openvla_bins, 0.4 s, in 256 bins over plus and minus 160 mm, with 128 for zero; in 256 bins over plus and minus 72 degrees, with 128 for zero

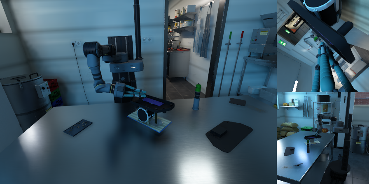R 38 15 908, 98 17 10, -19 91 36, 17. Base. Camera 512, -5 -93 -37

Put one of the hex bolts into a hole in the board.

126 130 122 128 128 128 35 128 128 128
